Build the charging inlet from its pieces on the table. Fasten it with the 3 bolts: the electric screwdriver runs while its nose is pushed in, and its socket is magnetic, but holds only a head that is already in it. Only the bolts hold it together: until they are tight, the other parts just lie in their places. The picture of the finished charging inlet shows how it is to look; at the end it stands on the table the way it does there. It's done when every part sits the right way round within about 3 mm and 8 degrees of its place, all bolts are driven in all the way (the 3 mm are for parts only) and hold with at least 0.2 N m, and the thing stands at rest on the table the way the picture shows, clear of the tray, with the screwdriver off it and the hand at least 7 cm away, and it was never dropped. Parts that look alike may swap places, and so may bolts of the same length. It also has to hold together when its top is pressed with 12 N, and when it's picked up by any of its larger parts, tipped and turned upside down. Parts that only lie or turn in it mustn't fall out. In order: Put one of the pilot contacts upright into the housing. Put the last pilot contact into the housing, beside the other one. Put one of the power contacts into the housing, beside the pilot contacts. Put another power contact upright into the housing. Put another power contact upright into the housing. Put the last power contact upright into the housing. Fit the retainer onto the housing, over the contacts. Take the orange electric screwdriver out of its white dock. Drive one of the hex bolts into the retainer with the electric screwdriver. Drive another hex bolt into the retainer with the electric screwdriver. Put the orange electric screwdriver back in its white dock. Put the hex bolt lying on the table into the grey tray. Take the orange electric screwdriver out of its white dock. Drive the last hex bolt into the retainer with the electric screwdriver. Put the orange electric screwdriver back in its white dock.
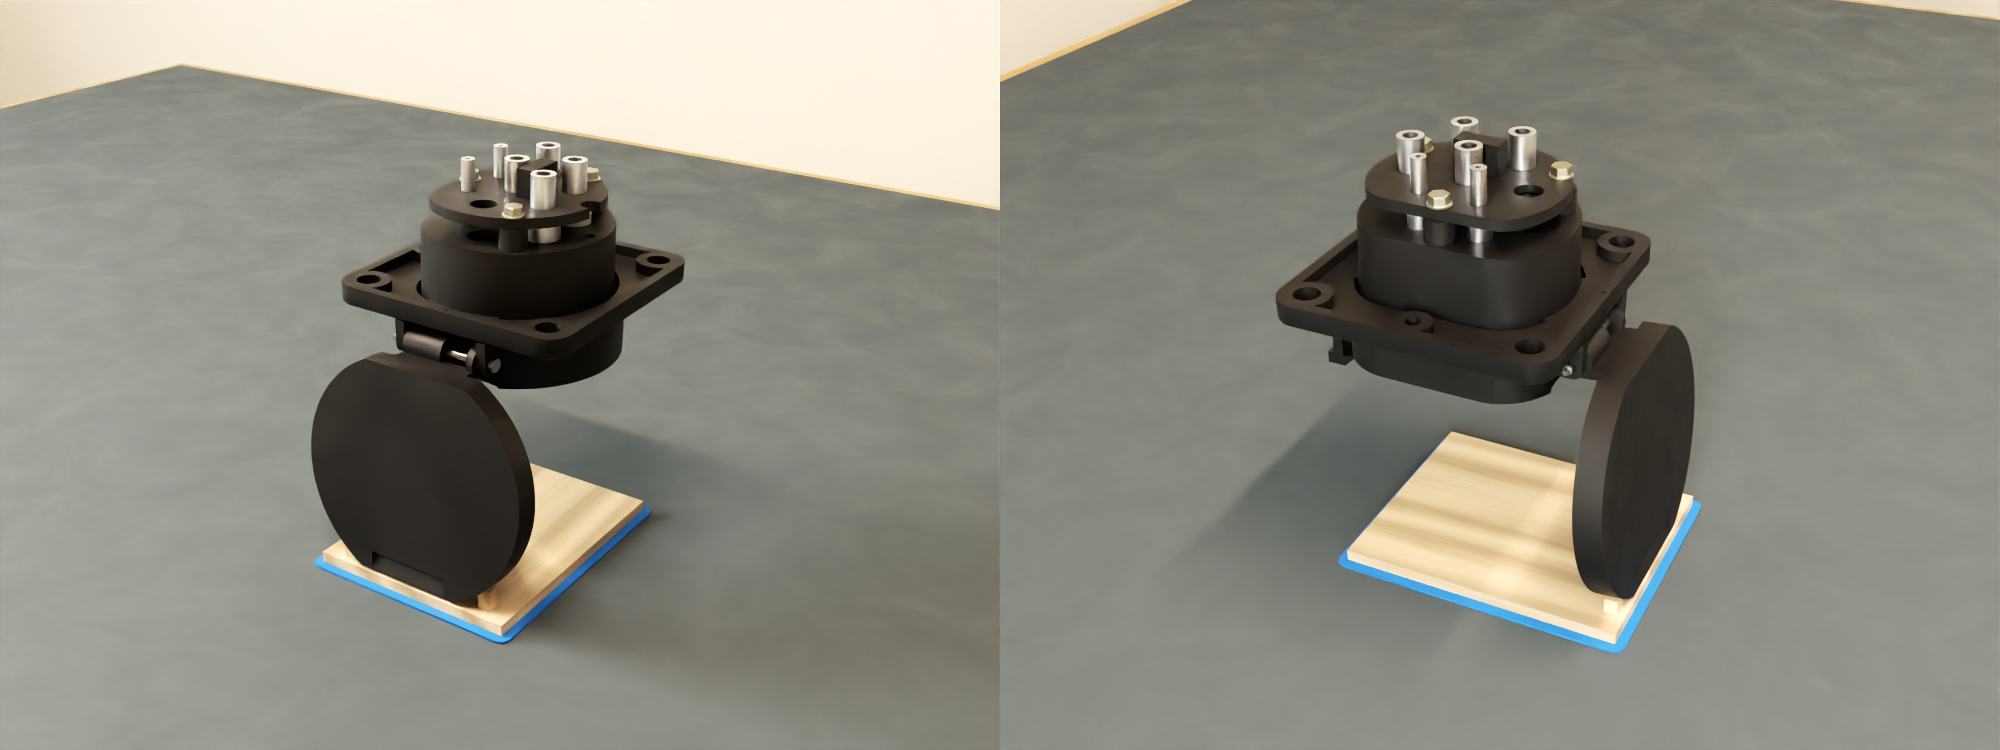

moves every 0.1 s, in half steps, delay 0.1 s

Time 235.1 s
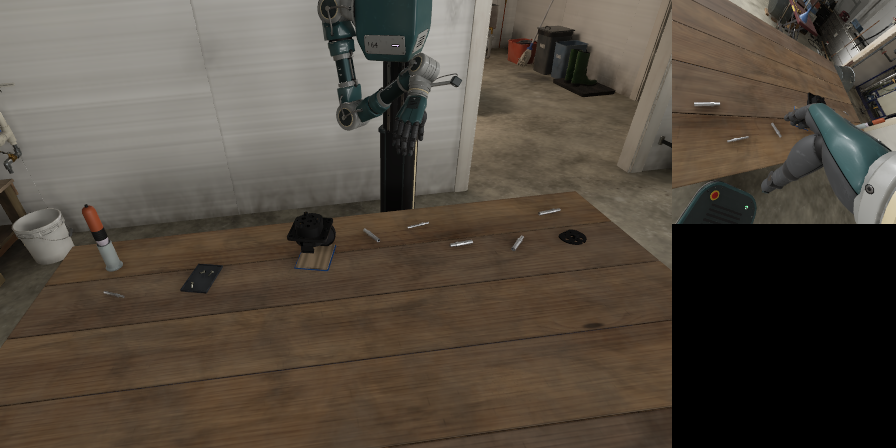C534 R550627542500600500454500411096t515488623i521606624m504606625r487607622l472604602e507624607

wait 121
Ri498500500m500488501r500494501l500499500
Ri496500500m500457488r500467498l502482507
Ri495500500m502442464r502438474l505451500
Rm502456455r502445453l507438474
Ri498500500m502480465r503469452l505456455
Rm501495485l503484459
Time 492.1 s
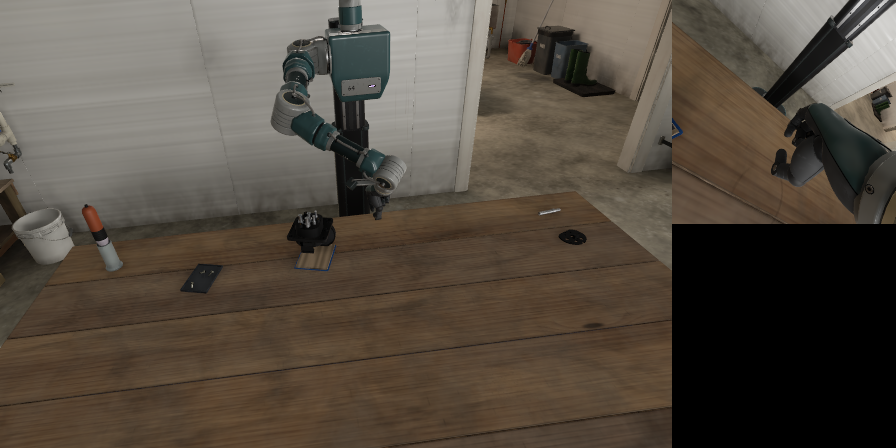C534 R523674520500600500481500598011t518528606i518566607m506544574r490540566l479539560e470592530

B500556500
B500560500
B500563501
B500566500
B500568501
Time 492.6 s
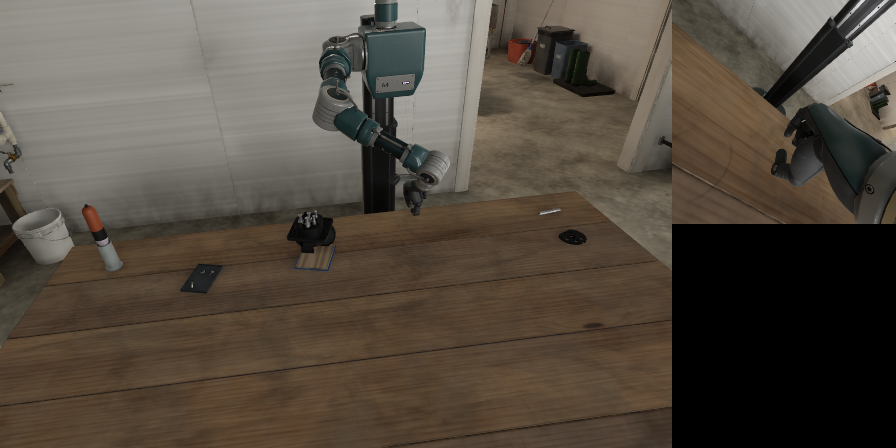C534 R554674524500600500481500598011t518528606i518566607m506544574r490540566l479539560e502592534

B500570500
B500571501
B500572500
B500572500
B500571500
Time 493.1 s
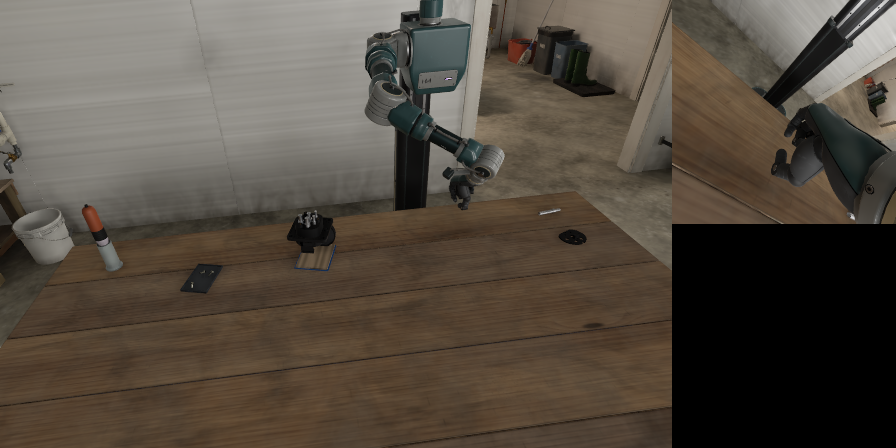C534 R592674528500600500481500598011t518528606i518566607m506544574r490540566l479539560e539592538

B500570501
B500568501
B500565500
B500562500
B500558500
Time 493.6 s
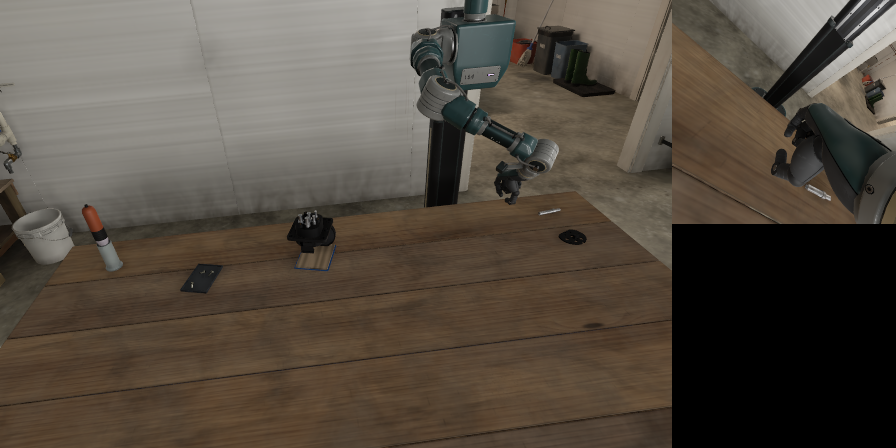C534 R628674532500600500481500598011t518528606i518566607m506544574r490540566l479539560e575592542

B500554500
B500550500
B500545501
B500539501
B500533500
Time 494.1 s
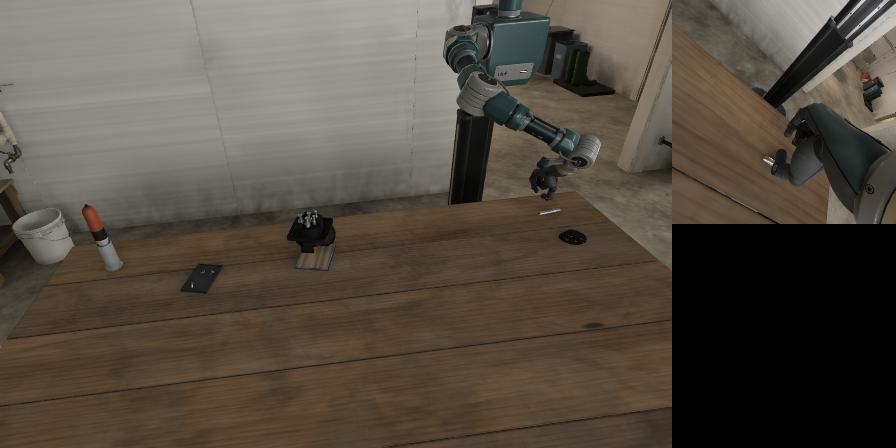C534 R655674535500600500481500598011t518528606i518566607m506544574r490540566l479539560e601592545

B500528500
B500522500
B500515500
B500508500
hold
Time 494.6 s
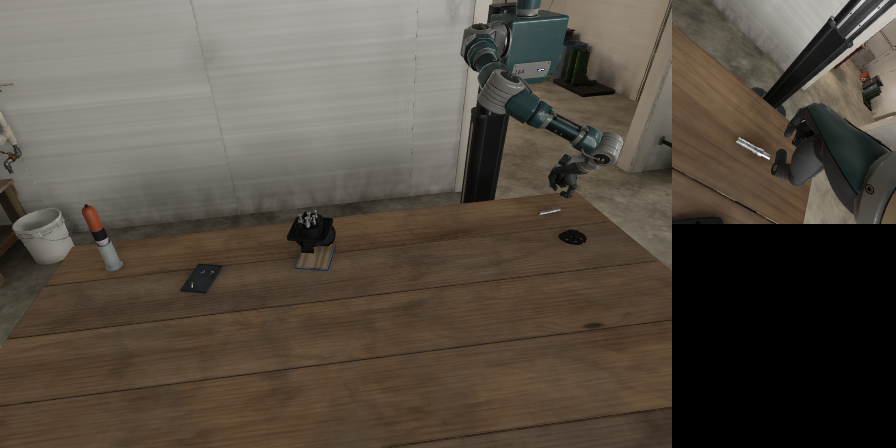C534 R667674537500600500481500598011t518528606i518566607m506544574r490540566l479539560e611592546

hold
hold
hold
hold
hold
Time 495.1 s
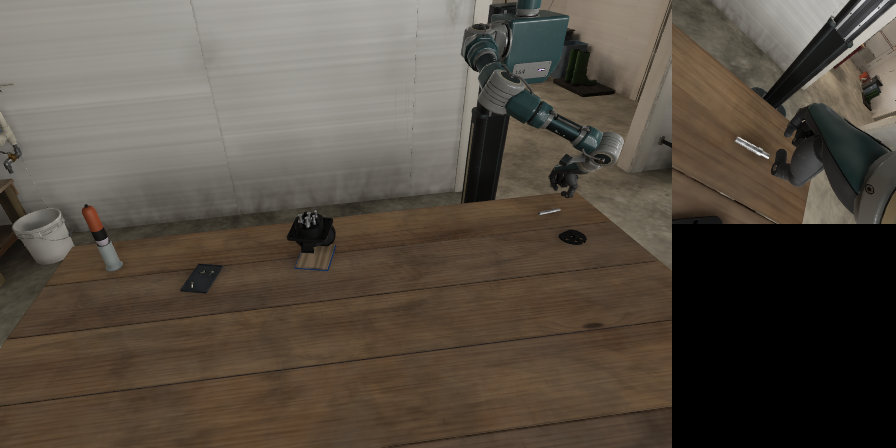C534 R667674537500600500481500598011t518528606i518566607m506544574r490540566l479539560e611592546

hold
hold
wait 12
R502500502
R502508500
R502518500
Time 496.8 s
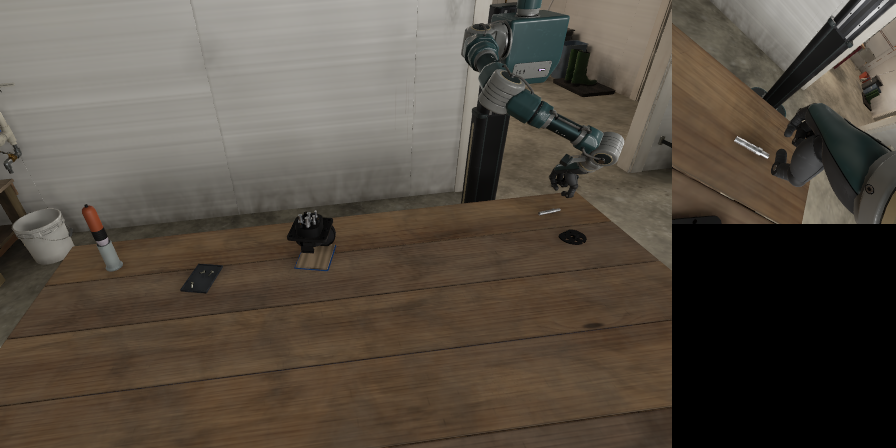C534 R667675537500600500481500598011t518528606i518566607m506544574r490540566l479539560e611593546

R504534498500498500500
R504548496
R504550496500498500500
R502546496500498502500
R502538498
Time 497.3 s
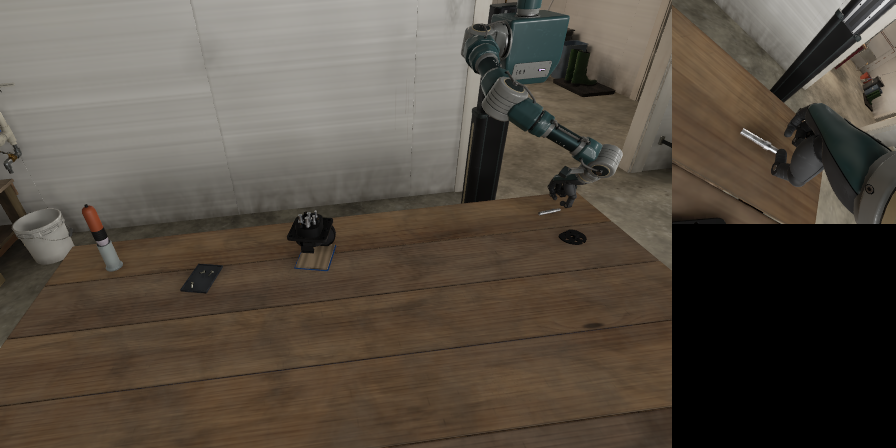C534 R668685535500600501479499598011t518528606i518566607m506544574r490540566l479539560e616600548

R502528500e518514504
R502518500
R500510500
hold
R502500502
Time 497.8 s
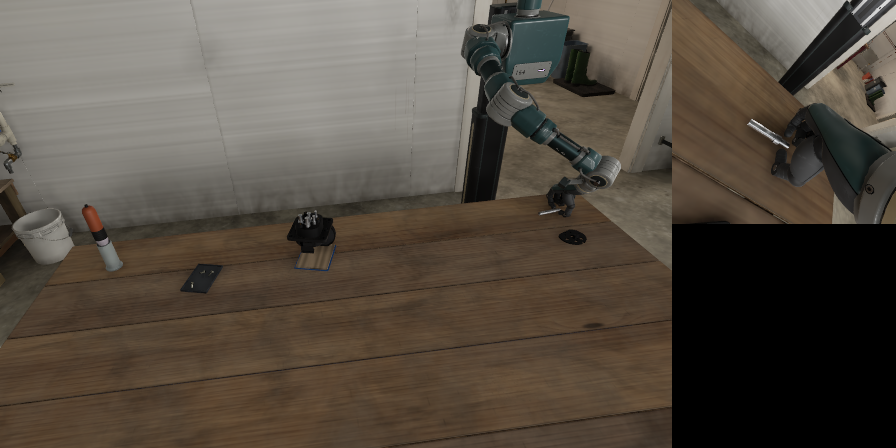C534 R668691535500600500479500598011t518528606i518566607m506544574r490540566l479539560e619603548

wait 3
R502500502
R502502502
R500504502
R500504502
R500506502t500505500i501496501
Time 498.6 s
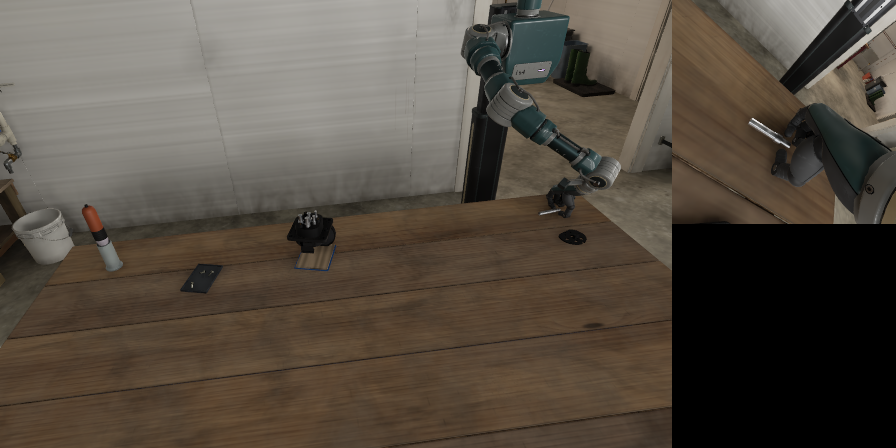C534 R668692535500600500479500598011t518528606i518566607m506544574r490540566l479539560e619603549

hold
R500504502i500496501
Ri500496500
Ri500495500
Rt500501500
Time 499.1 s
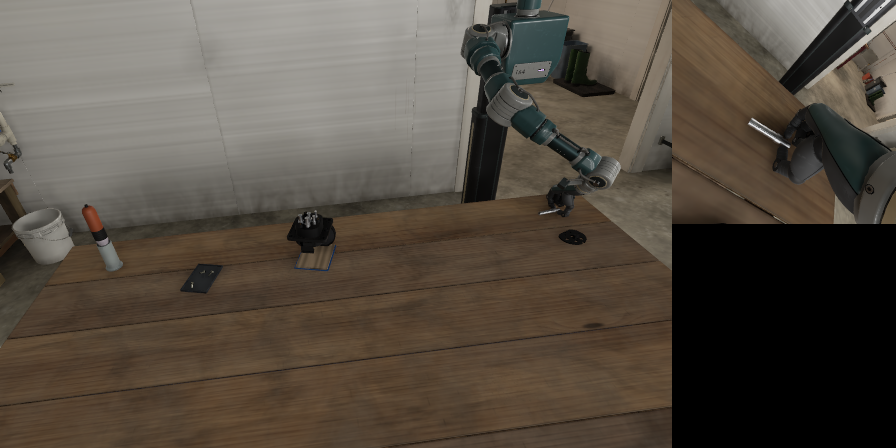C534 R668692535500600501479499598005t518533606i518562607m506544574r490540566l479539560e619603549

Rt500502501
Ri501496501
Rt500503500
Ri501495501
R500504500t500503500i500495500
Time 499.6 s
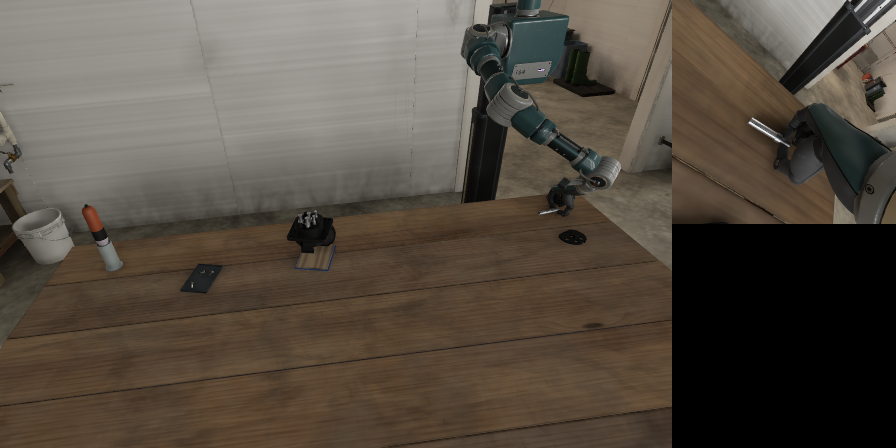C534 R668691535500600501479499598001t518536607i519559608m506544574r490540566l479539560e619603549

Rt500498499i500499499
Rt500501498i500498498m500500499r500500499l500500499
Rt501503497i501496497m500500497r500500497l501500497
R500498502t500503498i500496499
R499490506t500502499i500497500m500500497r500500497l501501497
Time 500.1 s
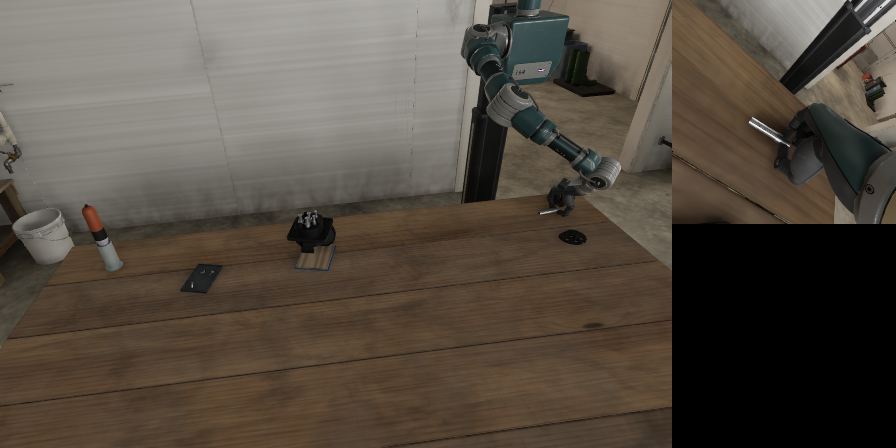C534 R668692535500600500479500598000t518536605i519558607m506544571r490540564l479539557e619603549

R500482504t500501500m500500497r500500497l500500497
R498476502m500500497
R494474501t500502500m500500497r500500497l500501498
R494474501r499501498
R492476501
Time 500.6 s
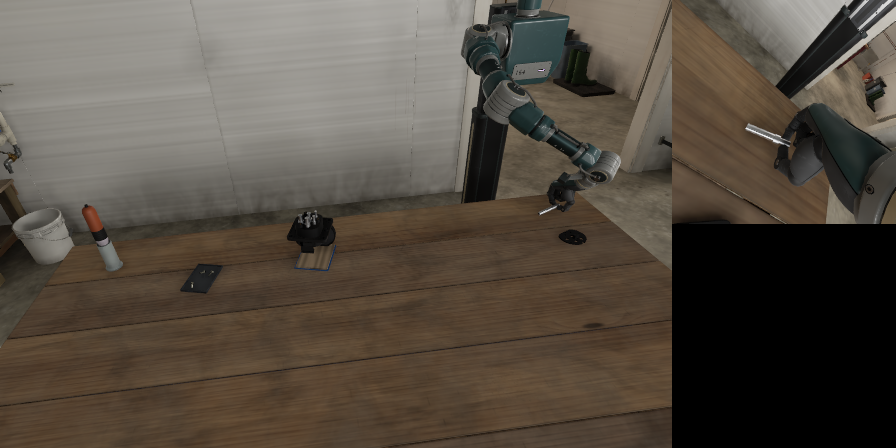C534 R667686535500600500479500598000t518536606i518557607m507544567r490540560l479540554e615600547

R490476499
R492482501r500501500l500500501
R496488502m500500501
R498494502r500500501
R500496502500500500500
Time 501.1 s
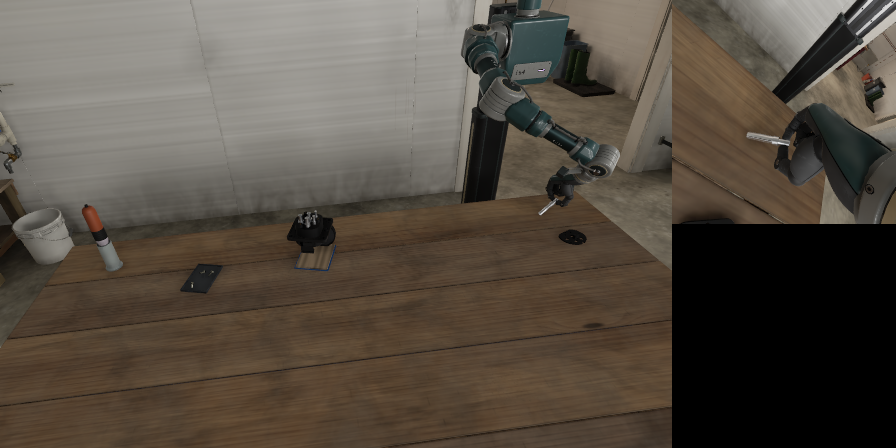C534 R665682535500600500479500598000t518536606i518557607m507544568r490541560l478540554e612598547

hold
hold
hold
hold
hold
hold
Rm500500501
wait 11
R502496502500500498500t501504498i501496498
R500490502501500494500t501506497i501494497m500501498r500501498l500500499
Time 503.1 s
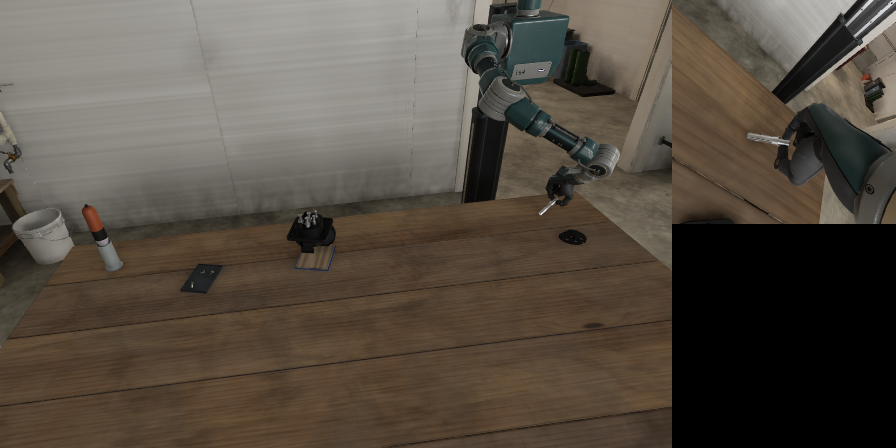C534 R665682535500600500479500598000t518536606i518557607m507544569r490541560l478540555e612597547

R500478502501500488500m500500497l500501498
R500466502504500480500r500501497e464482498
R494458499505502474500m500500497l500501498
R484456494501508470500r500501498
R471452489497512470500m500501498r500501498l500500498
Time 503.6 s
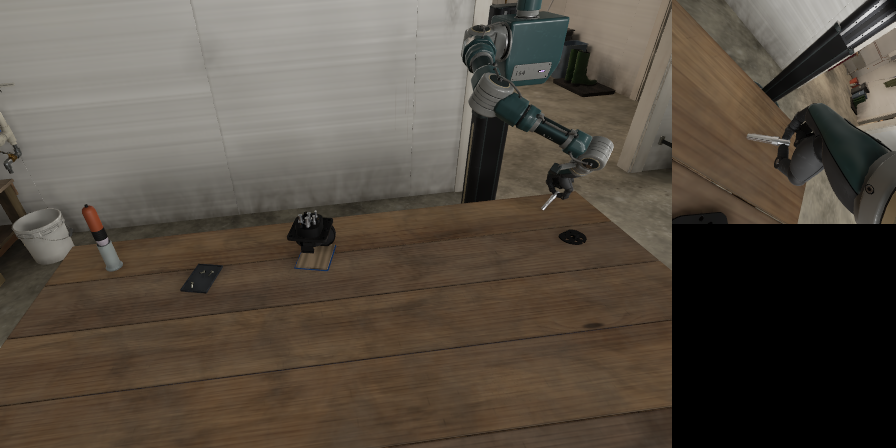C534 R664673534519598502481502598000t518537605i519556607m507544564r490542557l478542552e599594547

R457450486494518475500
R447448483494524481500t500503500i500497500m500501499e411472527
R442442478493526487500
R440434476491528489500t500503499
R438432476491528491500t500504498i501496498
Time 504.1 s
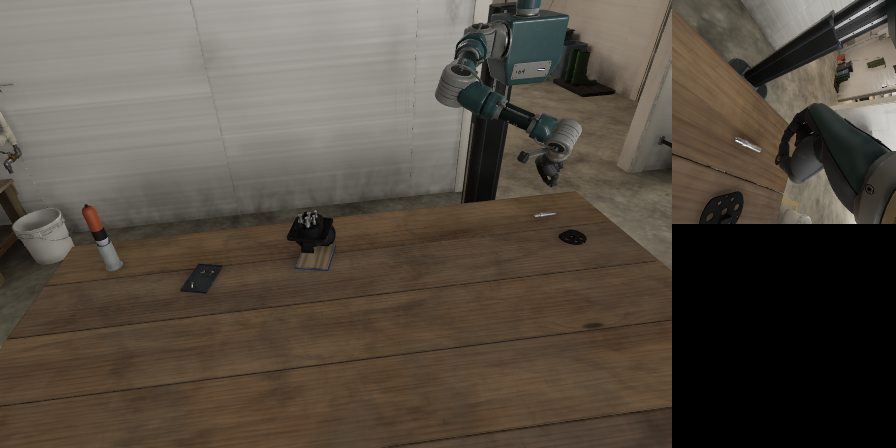C534 R650658528535593490503510599000t518541605i519552606m507545563r490543556l478541551e576586555

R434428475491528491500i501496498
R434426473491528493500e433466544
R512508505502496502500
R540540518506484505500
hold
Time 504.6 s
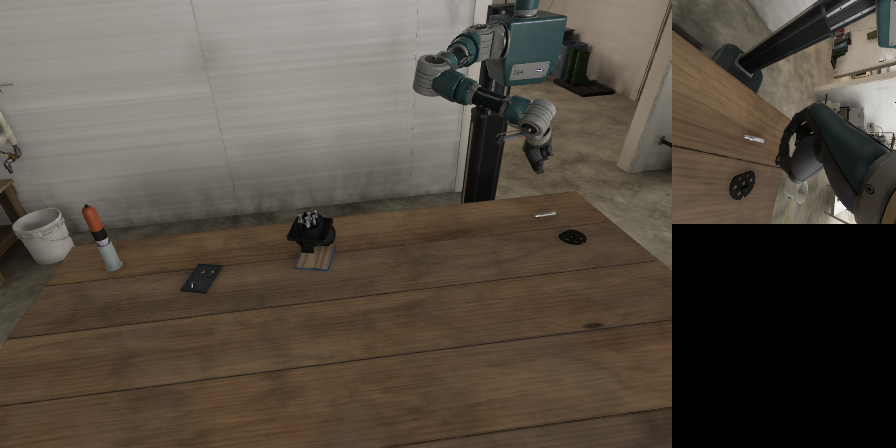C534 R644652525536592484512512599000t518541605i520552606m507545563r490543556l478541551e569584559

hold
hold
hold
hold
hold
